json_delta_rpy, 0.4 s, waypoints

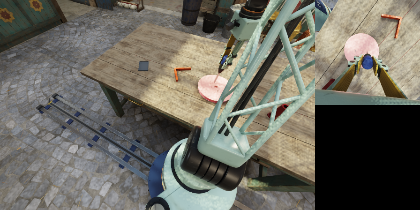R 362 -476 201, 0 0 -100, 88 -48 0, 37. Base. Camera 41 173 663, 48 -29 -83, -51 -86 0

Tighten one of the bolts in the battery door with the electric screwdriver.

{"arm": {"position": {"x": 0.2, "y": 0.0, "z": 0.6}, "rotation": {"roll": 0.3, "pitch": 0.0, "yaw": 0.0}, "grip": 0.08}, "base": {"forward": 0.1, "left": 0.1, "turn_left": 0.0}}
